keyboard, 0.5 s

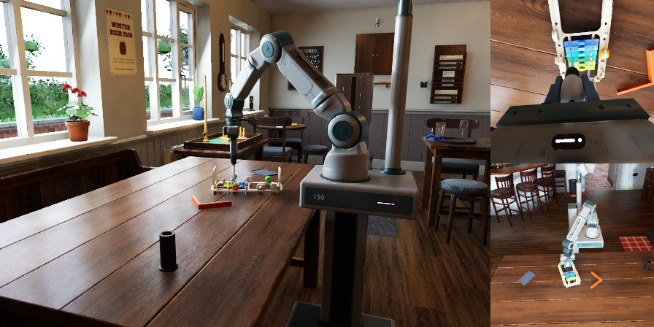R -50 267 1623, -2 100 8, -4 8 -100, 34. Base. Camera 444, 0 19 98, 100 0 0

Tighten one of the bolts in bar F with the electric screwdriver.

> d1 f5 s3 x34
